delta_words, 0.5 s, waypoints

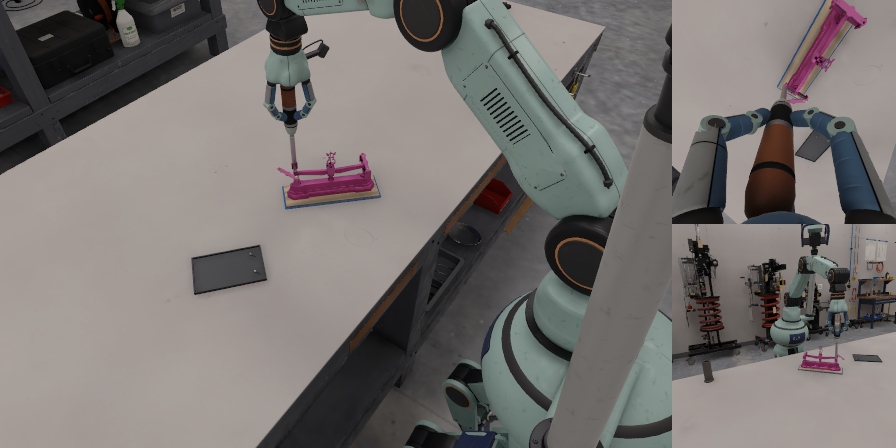R -102 615 908, -3 100 3, 16 4 -99, 22, tips 0 -25 145, 15 7 143, -14 7 144. Base. Camera 836, 0 73 69, 100 1 0

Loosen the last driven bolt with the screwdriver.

R right 1 up 5 tipright 1 close 15t499531482i474482480m521478481 B500500500
